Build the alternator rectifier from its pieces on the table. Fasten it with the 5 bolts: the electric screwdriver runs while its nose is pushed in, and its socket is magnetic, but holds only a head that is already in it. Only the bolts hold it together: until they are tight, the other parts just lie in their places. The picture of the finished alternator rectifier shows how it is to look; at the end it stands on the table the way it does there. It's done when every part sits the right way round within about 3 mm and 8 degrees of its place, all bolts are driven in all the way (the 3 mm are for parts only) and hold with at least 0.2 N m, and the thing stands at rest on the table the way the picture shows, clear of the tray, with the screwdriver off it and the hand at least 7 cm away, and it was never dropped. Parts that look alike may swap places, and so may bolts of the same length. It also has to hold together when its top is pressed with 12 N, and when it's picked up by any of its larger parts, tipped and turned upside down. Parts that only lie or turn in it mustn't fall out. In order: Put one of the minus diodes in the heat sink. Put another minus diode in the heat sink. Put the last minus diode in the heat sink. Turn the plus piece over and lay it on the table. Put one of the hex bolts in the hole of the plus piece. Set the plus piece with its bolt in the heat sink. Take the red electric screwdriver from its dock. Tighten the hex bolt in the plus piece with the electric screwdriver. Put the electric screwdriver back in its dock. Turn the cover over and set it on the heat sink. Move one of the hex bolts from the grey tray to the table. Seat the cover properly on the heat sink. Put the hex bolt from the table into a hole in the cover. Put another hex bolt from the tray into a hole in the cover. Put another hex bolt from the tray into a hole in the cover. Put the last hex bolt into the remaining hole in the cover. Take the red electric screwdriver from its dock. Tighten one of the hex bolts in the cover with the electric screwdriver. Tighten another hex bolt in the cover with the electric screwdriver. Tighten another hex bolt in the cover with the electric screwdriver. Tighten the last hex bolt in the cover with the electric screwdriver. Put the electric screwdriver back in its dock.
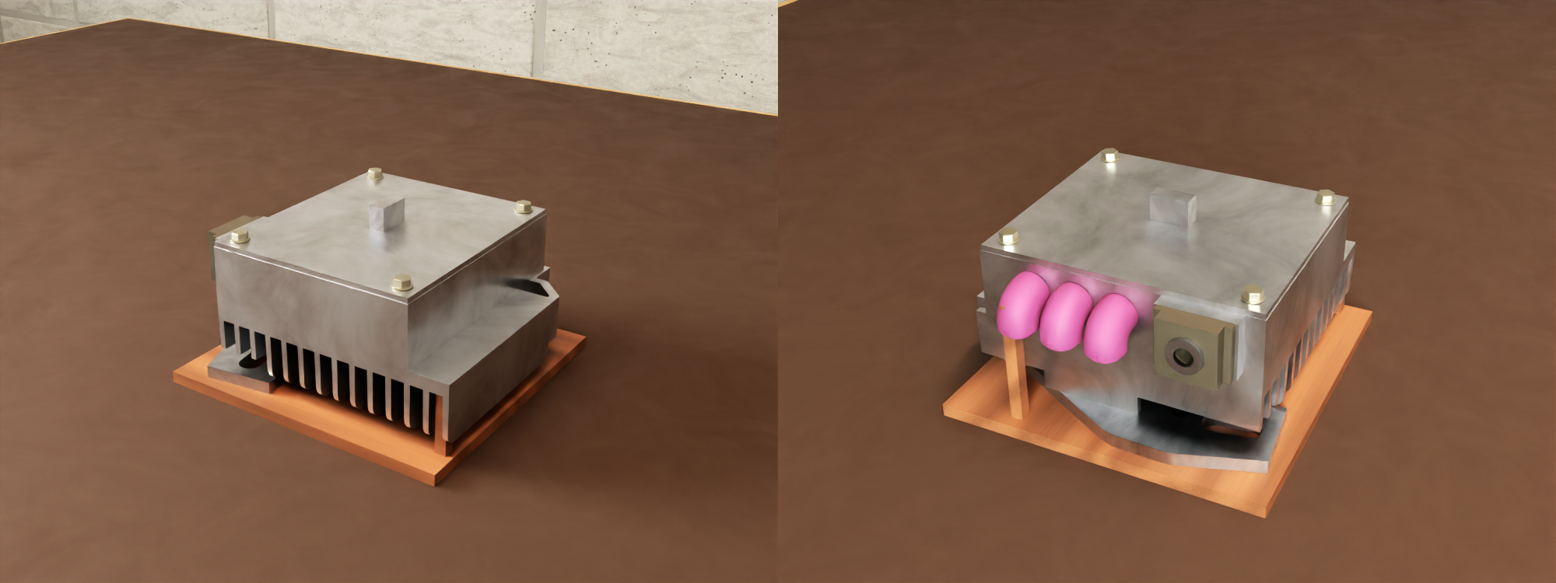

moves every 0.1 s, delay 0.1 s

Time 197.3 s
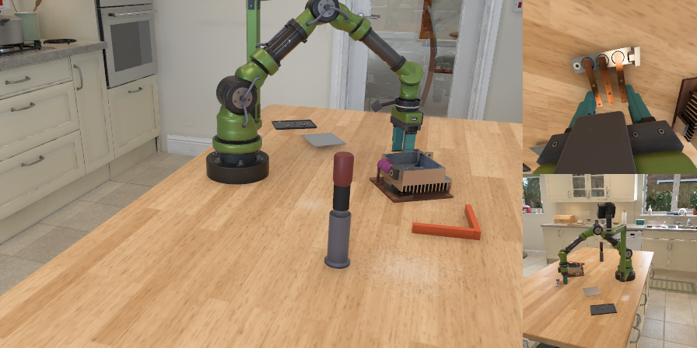C521 R604616590500600500518500402056e540515583

R500503500
R500503500
R500502500
R500501500
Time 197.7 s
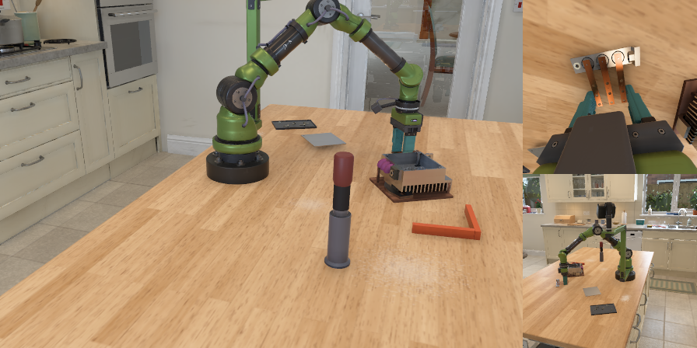C521 R604618590499600500518500402056e541516584

hold
R500500500
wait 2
R500500500500500500514
R500500500500500500507
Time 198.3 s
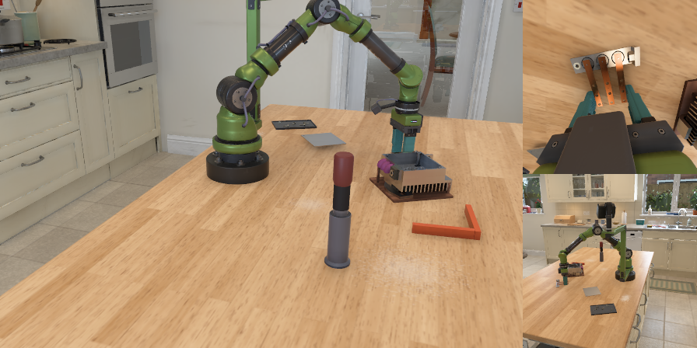C521 R604618590500600500518500402056e541516584

hold
hold
hold
hold
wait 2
